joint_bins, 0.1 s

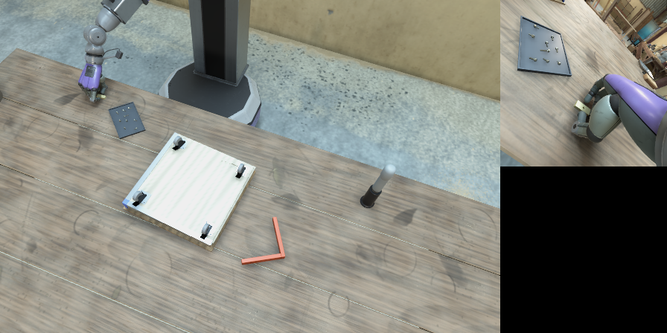R joints 20 66 85 28 -35 -44, 646 -146 -1, 0 1 -100, 99 11 0, 7, tips 18 30 104, 18 66 105, 7 36 86, -9 31 78, -18 32 70. Torso joints 690. Base. Camera 1391 686 1107, -51 -14 -85, -35 93 5

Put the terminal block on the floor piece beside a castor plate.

128 128 128 128 128 128 16 128 129 128 128 127 128 128 128 128 128 128 128 128 128 128 128 128 128 128
